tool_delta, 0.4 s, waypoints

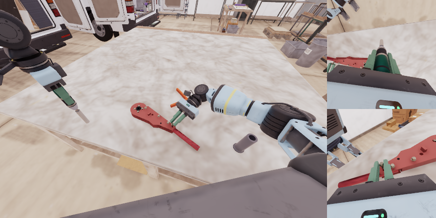R 51 453 304, -70 40 -59, -64 0 77, 13. L -347 272 284, 0 100 0, -79 0 61, 30. Base. Head -10 49. Camera 519, 0 76 65, 100 0 0

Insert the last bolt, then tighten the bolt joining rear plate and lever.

R497501499500500500487 L499500499501500500470 B500500500
